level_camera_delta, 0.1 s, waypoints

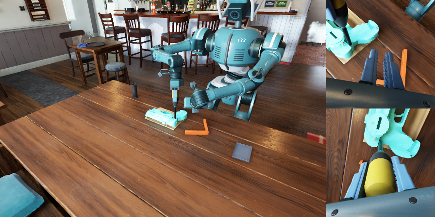R 57 495 958, 0 100 0, 11 0 99, 37. L 145 510 876, -1 64 77, 100 5 -3, 12. Base. Camera 1443, -1 51 86, 100 3 0

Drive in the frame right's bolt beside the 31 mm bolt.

R501507500499500499463 L500501499500501501500 B500500500
